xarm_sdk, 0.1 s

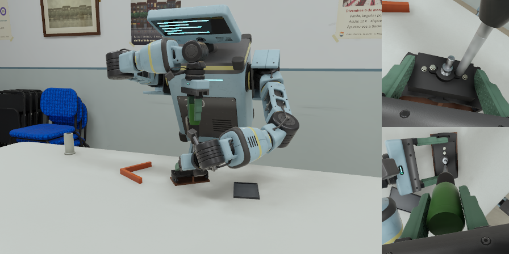R 444 52 226, 0 -2 -100, -70 -71 1, 37. L 455 41 52, -71 -53 -46, -59 81 0, 79. Base. Camera 1408 363 397, -93 -31 -20, -32 95 0
right.set_servo_cartesian([443.9, 52.2, 225.8, 179.3, -0.6, -44.7])
right.set_gripper_position(287)
left.set_servo_cartesian([455.1, 40.8, 52.0, -179.6, -62.6, -144.1])
left.set_gripper_position(612)
base.move(0.0, 0.0, 0.0)

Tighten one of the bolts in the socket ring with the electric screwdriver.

right.set_servo_cartesian([444.3, 52.3, 222.8, 179.7, -0.2, -44.7])
right.set_gripper_position(0)
left.set_servo_cartesian([454.7, 41.6, 46.1, -180.1, -62.0, -143.5])
left.set_gripper_position(498)
base.move(0.0, -0.1, 0.0)
